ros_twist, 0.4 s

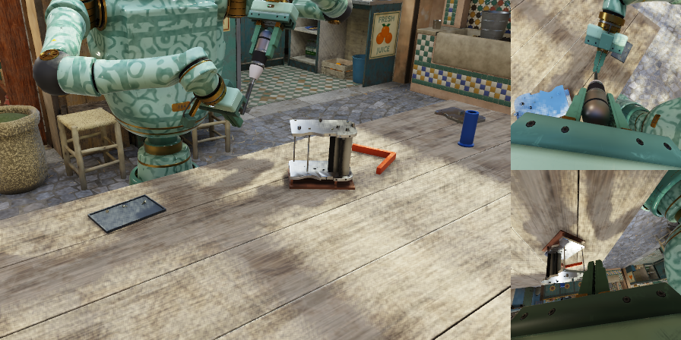R 475 -14 183, -25 64 -72, -93 -37 0, 2. L 433 89 329, 20 -50 -84, -91 -41 2, 35. Base. Camera 1385 -598 553, -74 52 -42, 57 82 0

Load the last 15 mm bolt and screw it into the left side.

right_twist: {linear: {x: -0.004, y: 0.008, z: 0.004}, angular: {x: 0.00, y: 0.00, z: 0.00}}
right_gripper: {position: 0.000}
left_twist: {linear: {x: 0.000, y: 0.000, z: 0.000}, angular: {x: 0.00, y: 0.00, z: 0.00}}
left_gripper: {position: 0.000}
cmd_vel: {linear: {x: 0.000, y: 0.000}, angular: {z: 0.000}}
